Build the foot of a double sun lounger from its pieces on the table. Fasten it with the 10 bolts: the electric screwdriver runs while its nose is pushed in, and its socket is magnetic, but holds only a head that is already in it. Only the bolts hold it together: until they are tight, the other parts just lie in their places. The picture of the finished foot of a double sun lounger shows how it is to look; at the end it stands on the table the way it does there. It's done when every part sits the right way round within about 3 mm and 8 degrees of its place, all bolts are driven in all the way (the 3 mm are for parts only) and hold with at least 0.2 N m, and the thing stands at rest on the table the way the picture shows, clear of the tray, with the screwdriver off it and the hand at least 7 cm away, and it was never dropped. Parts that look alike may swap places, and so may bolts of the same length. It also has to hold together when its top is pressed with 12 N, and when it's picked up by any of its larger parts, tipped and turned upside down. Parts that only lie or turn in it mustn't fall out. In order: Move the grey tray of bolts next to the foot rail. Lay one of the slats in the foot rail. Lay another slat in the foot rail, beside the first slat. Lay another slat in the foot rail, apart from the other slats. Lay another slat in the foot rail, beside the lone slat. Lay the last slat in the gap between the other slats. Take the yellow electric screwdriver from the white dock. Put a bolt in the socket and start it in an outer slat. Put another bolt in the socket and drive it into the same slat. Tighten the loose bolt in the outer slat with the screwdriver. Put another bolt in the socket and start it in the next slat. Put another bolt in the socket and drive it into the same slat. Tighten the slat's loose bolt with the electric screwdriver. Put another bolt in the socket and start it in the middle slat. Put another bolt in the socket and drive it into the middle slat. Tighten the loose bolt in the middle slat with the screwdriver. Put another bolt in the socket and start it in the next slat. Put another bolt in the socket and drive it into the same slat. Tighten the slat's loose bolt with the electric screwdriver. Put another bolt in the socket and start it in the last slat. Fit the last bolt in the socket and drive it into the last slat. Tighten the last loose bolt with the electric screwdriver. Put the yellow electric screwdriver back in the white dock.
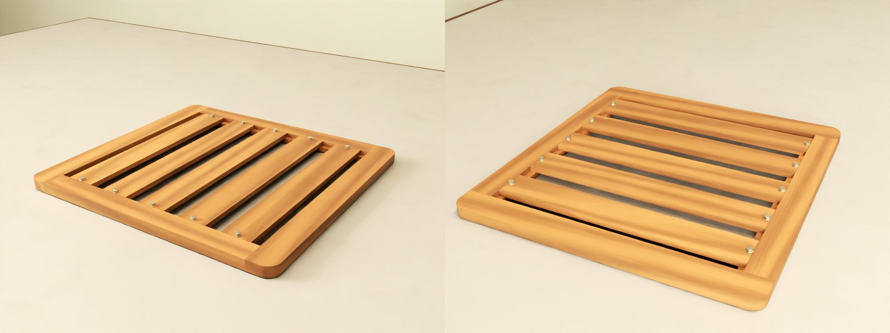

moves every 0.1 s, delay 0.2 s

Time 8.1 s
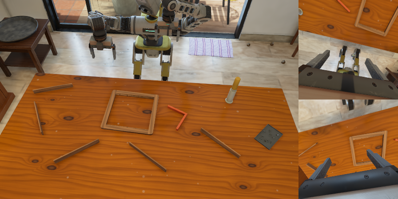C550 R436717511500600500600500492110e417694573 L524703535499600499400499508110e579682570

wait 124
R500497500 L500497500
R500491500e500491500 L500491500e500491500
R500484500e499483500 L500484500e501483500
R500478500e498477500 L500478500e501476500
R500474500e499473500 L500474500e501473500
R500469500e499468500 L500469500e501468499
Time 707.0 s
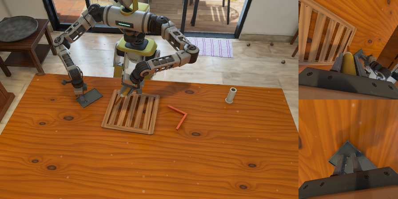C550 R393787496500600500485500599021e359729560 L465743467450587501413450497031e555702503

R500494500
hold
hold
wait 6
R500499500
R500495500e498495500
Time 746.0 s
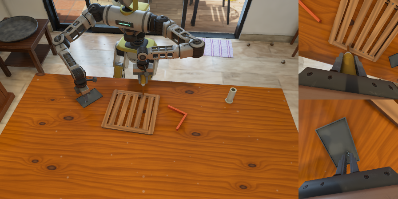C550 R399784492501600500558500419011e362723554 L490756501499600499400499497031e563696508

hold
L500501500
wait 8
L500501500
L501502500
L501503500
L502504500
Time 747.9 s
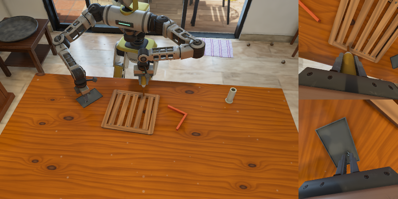C550 R399784492501600500558500419011e362723554 L491758501499600499400499497031e563698508

hold
L501502500
L500501500
L499499500
hold
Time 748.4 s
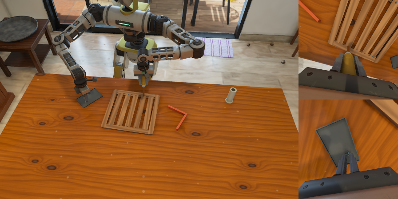C550 R399784492501600500558500419011e362723554 L491758501499600499400499497031e563698508

L501500500
L500501501
L498501502
L499501500
L501501498
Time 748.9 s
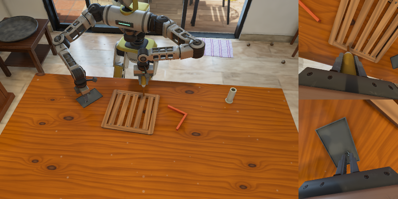C550 R399784492501600500558500419011e362723554 L491758501499600499400499497031e563698508

hold
L500501501e499496499
Re499501500 L498501501
L497501499e496498497
Re499503500 L499501499
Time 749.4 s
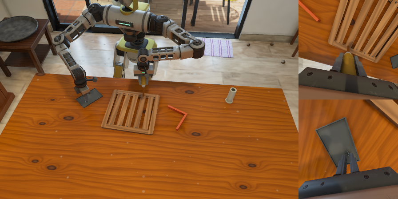C550 R399784492501600500558500419011e362723554 L490758501499600499400499497031e563697508

L501501500
R500501501
hold
hold
hold
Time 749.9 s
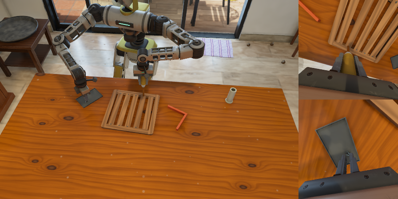C550 R399784492501600500558499419011e362723554 L490759501499600499400499497031e563698508

hold
hold
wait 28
R501502501500501500500 L500502500
R503505502500503500500 L500503500
R505507503500505500500 L501504500
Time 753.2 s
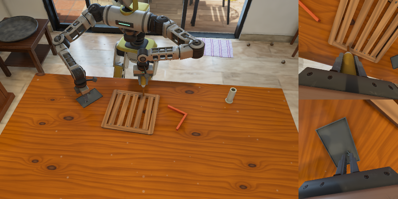C550 R399784492501600500558500419011e362723554 L490759501499600499400499497031e563698508

R507507504500505500500 L501505500
R507508504500505500500
R505508503500505500500
R503507501
R502506500
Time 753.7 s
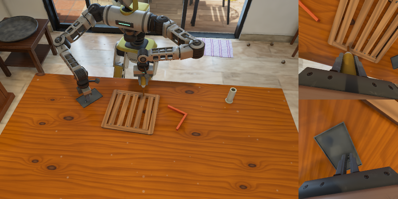C550 R402788494501600500551499414011e363725554 L490759501499600499400499497031e563698508

R500505500 L501503499
R500504500
R500502499
R500501499 L501503500
hold
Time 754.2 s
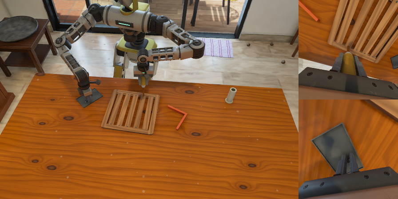C550 R403790494501600500549500413011e363727554 L490759501499600499400499497031e563698508

hold
R500501499500500500489
hold
L501503500
hold
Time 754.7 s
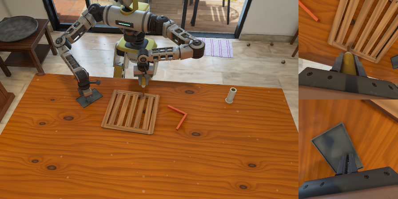C550 R403791494500600500549500413006e363727554 L490759501499600499400498497031e563698508

hold
hold
L501504500
R500500500
R500499500
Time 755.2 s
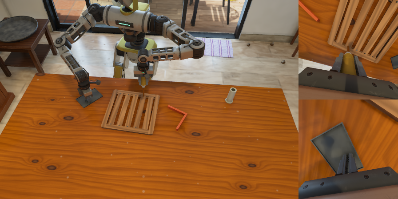C550 R403791494500600500549500413006e363727554 L490760501498600499400498497031e563698508

R500497501500501500500
R501495501
R503495502500503500500
R504497503500505500500 L500503500
R506499504500506500500
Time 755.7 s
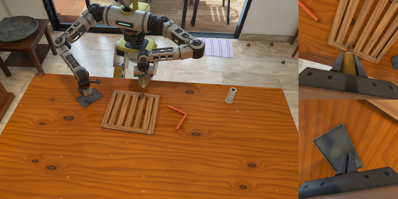C550 R403789495501600500548499412006e363726554 L490760501498600499400498497031e563698508

R507500505500506500500
R506501504500506500500 L501504499
R504502503500505500500
R503504502500503500500
R502505501 L501503500
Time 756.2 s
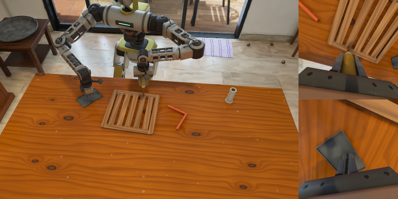C550 R406789497500600499538499407006e363727555 L490760501499600499400499497031e563698508

R501504500
R500503500500500500514 L502504500
R500502500500500500505
L501503500e499497499
Re500501499
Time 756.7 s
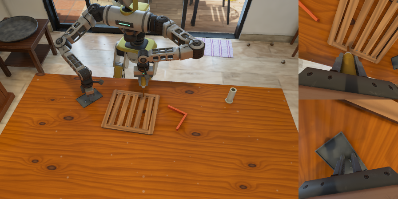C550 R406790497500600499537499407020e363728555 L491760501498600499400498497031e563698508

Le498499499
hold
L501503499
R499500500
R498500499500498500500
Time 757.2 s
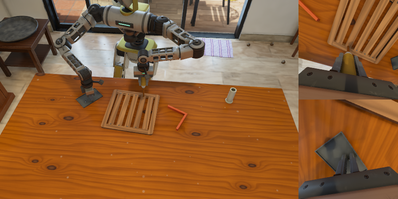C550 R406790497500600499537499407011e363728555 L490760501498600499400498496031e563698508

R496500498500497500500
R495499497500496500500 L501504500
R496499497501496500500
R496500497500496500500 L502504500
R495501497500496500500
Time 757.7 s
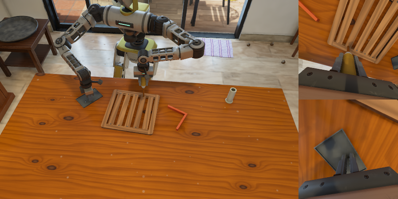C550 R405790496500600500542500409011e363727555 L490761501498600499400498497031e563698508

R494500497500496500500
R496500497500497500500
R497501498500498500500 L501504500
R498501499
R498501499
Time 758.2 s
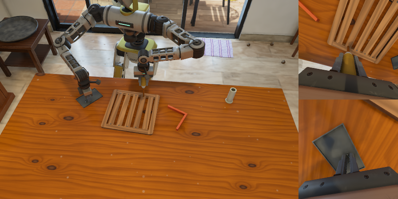C550 R402790495501600500547499412011e363727555 L491761501498600499400498497031e563698508

hold
R499501500500500501489
R499501500 L501502500
L500499500
L501501500
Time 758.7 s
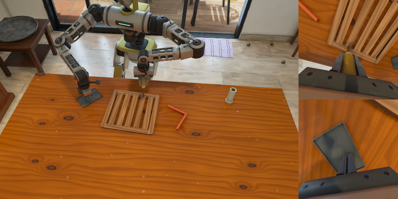C550 R402791495500600500547500412001e362727555 L490761501498600499400498497031e563698508

L501506500
L502507500
L501506500
hold
hold
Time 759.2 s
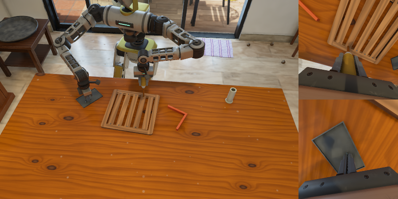C550 R402791495500600500548500412002e362727555 L490761501498600499400498496031e563698508

hold
hold
hold
hold
hold
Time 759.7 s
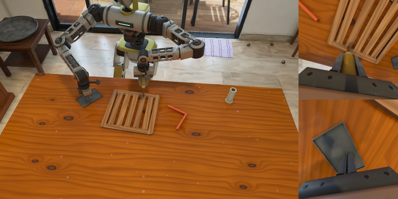C550 R402791495500600500548500412002e362727555 L490761501499600499400499497031e563698508

hold
hold
R500498500 L501503500
R501495499 L500500500
R501488499500501498500 L501498497503500500500
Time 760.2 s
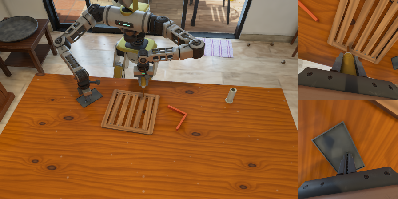C550 R402790495500600500548500412002e362727555 L490761501499600499400499497031e563698508

R501483501500502495500 L502499493506500502500
R500484502500505490500 L504501488511500504500
R501488503500508484500 L505502485514500505500
R501493504501511478500 L506504483516500506500
R501495504502513473500 L507505483516500506500
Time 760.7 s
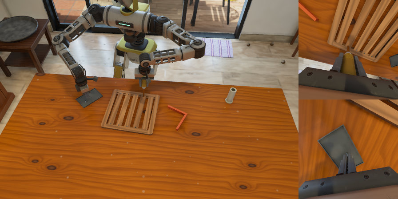C550 R402784495510599499542495410002e360725557 L492760498494599512400495497031e564698509

R501495504503514471500 L507506484516500506500
R501495504504514471500 L506506485515500505500
R500494505506513471500 L504503489510500503500
R499493505507511471500 L502497495
R499493505508510472500 L500491496498501499500
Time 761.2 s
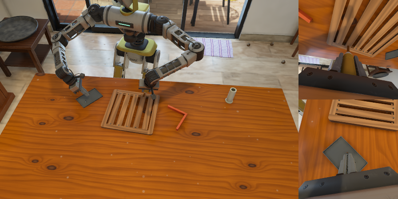C550 R403781498556583496514486402002e354730568 L495762490483590541401485493031e563702508

R499493505508508474500 L498485493497501499500
R500495504507506479500 L495485482496500499500
R500497502505504486500 L491487470493500498500e483489489
R500498501503502493500 L487490460490500496500
L485492454487500495500
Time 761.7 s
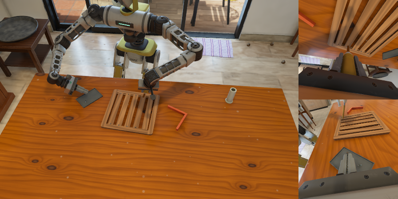C550 R402777500586551494495498400002e355737574 L494757484485592537401486494031e561701507

L484493451486500495500
L483493450486500495500
L483495449486500495500
L483497447486500495500
L486499454488500496500
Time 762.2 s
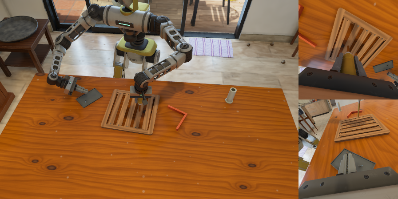C550 R402777500588548494494500400002e355738574 L485753456495599513400495497031e541696497

L489502466490500497500
L494505479
L498506490497500500500
L500505497
L500502500499500500500
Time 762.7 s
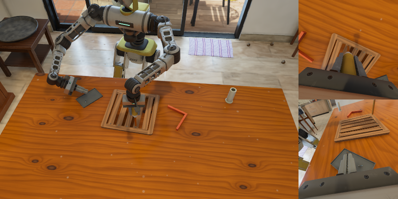C550 R402777500588548494494500400002e355738574 L480754440500600499400500497031e529696494

hold
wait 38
L499500501
L499502502
L499503502
L499504502
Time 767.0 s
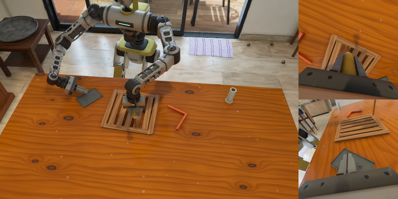C550 R402777500588548494494500400002e355738574 L480755440500600498400500497031e529697494

L499504502
L499503502
L500503501
L500503501
L500503501
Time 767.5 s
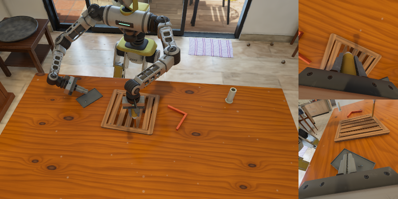C550 R402777500588548494494500400002e355738574 L480757441500600498400500497031e530698494

L500503500
L500504500
L501505500
L501506500
L501507500
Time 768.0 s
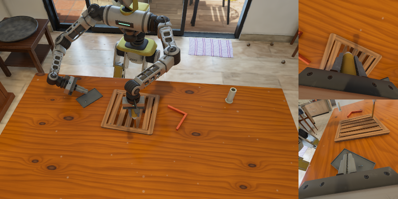C550 R402777500588548494494500400002e355738574 L480759441500600498400500497031e530698494

hold
hold
L501504500
hold
L501505500
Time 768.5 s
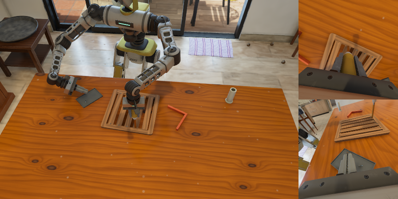C550 R402777500588548494494500400002e355738574 L480759441499600498400499497031e530699494

hold
hold
hold
L501504501
hold
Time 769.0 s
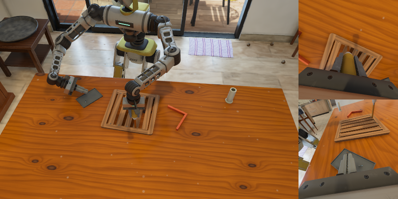C550 R402777500588548494494500400002e355738574 L480760441499600498400499497031e530699494

hold
L501505500
hold
hold
hold
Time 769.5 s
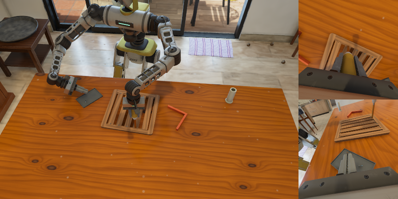C550 R402777500588548494494500400002e355738574 L480760441499600498400499497031e530699494

L501505500
hold
hold
hold
L501505500
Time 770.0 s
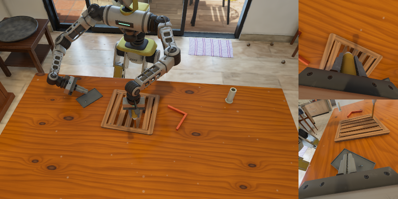C550 R402777500588548494494500400002e355738574 L480760441499600498400499497031e530699494

hold
hold
L501505500
hold
L501506500
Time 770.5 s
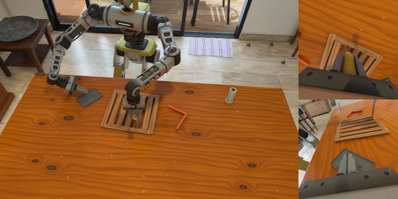C550 R402777500588548494494500400002e355738574 L480760441499600498400499497031e530699494

hold
hold
hold
hold
L501506501
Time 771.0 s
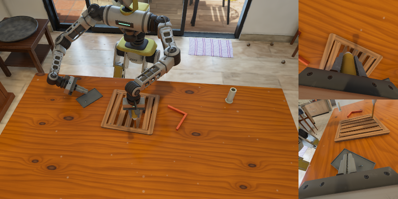C550 R402777500588548494494500400002e355738574 L480760441499600498400499497031e530699494

hold
L501505500
L501501500
L500499500
L500504500
L501509500
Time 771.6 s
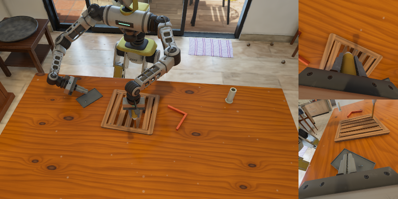C550 R402777500588548494494500400002e355738574 L480760441499600498400499497031e530699494

L501509500
hold
L501507500
hold
hold
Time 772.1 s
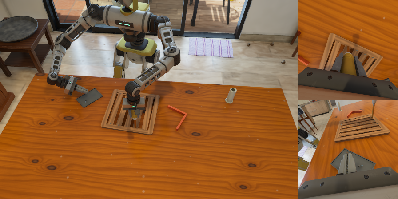C550 R402777500588548494494500400002e355738574 L480761441499600498400499497031e530699494

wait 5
L501506500
L501503500
L501499500500500500500
L504499499501500504500e508497501
Re501501500 L509501499501500508500
L514502499501500514500
L517503500501500517500
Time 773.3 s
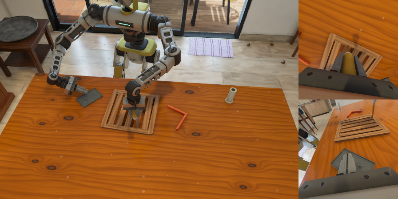C550 R402777500588547494494500400002e356737574 L480760441497600499400497497031e531698494

L519504499501500518500
L519505499501500518500
L518506499502500516500
L515504499501500513500
L509500499501500507500
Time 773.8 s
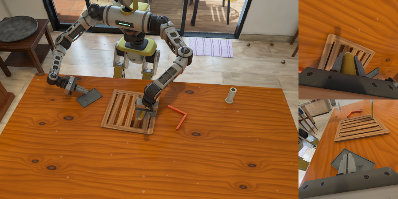C550 R402777500588548494494500400002e356738574 L489761441466594500406467497031e549704500

L503493500
L495486503
L490483508e504490501
Re500500499 L480483516
R500500500 L471486523500500501500e503493502
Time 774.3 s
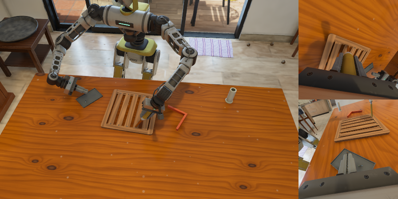C550 R402777500588548494494500400002e356738574 L493760441455589501411455496031e554706502

L465488528
L464495530500500501500
L460493532
L459491534500500502500
L458490534
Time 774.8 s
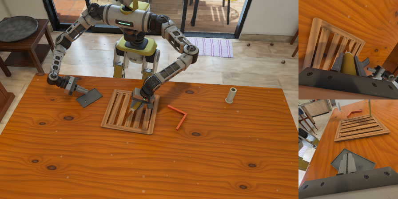C550 R402777500588548495494500400002e356737574 L475753454454589501411454496031e554702502

L458490532e483492492
Re498503500 L456490532
L457490534501500501500e477492491
Re497505501 L458492535501500501500
L459489534500500502500e473489492
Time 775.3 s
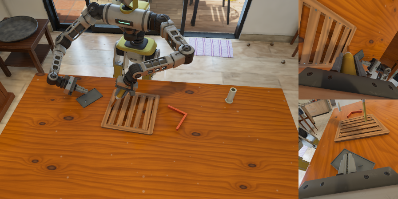C550 R402777500588548494494500400002e356737574 L454748470452588501412452497031e547700499

L461494534
L461490531500500502500
L463495531
L465497528
L471502520
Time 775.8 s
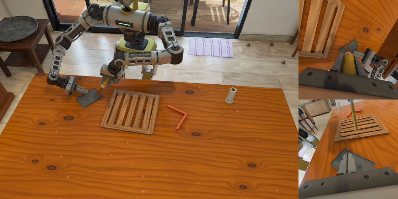C550 R402777500588548494494500400002e356738574 L430744490450587502413450496031e528696494

L479507512
L488509505500501501500
L494507501
L498504499
hold
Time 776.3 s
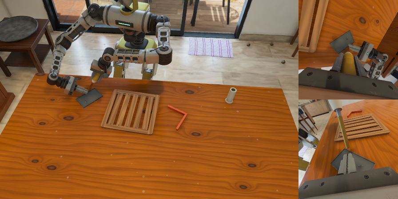C550 R402777500588548494494500400002e356738574 L419747497450587502413450497031e519697493

hold
hold
hold
hold
hold
hold
L500499500
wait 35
L500499501
L500500502
L500500503
L500501504e499496500
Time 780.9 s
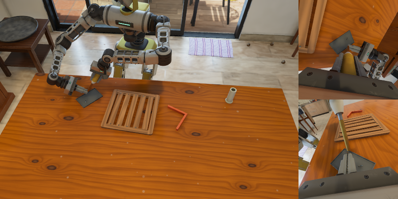C550 R402777500588548494494500400002e356738574 L418748497449586502414450497031e518697493

Re499501500 L499501503
R500500500 L499501502
L499502501
L498500500
L498502500
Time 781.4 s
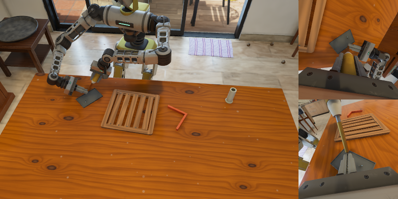C550 R402777500588548495494500400002e356738574 L418749499450586502414450497031e518698493

L498503500
L498502500
L497502501
R501498500500500501500 L497503501
R501497500500500506500 L497503500
